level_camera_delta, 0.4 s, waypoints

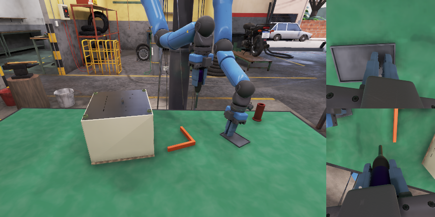R 160 237 712, 0 100 0, -87 0 -50, 31. L 323 472 661, -14 99 -5, -30 1 96, 12. Base. Camera 492, 0 46 89, 100 -1 0

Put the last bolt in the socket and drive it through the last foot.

R500499500500500500490 L500503501500500500495 B500500500
